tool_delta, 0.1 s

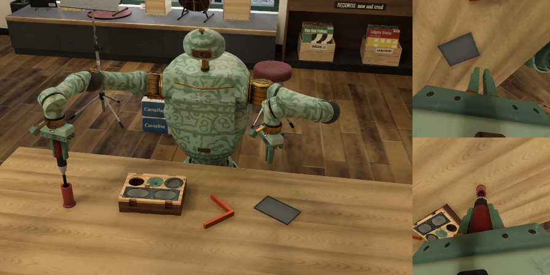R -508 867 1371, -1 100 -1, -93 -1 37, 31. L 241 916 1428, 0 100 0, -28 0 96, 10. Base. Camera 1089, 0 50 87, 100 -1 0

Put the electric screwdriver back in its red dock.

R500501534500500500490 L500500500
